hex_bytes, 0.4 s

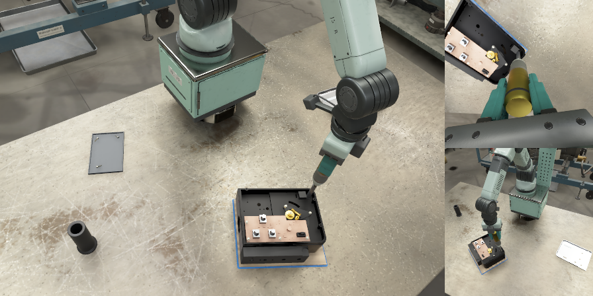R 284 586 416, 8 100 6, 57 -9 81, 33. Camera 829, 6 80 60, 100 -8 0

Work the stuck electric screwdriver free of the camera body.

80F7DB7F67C37E7804FDE
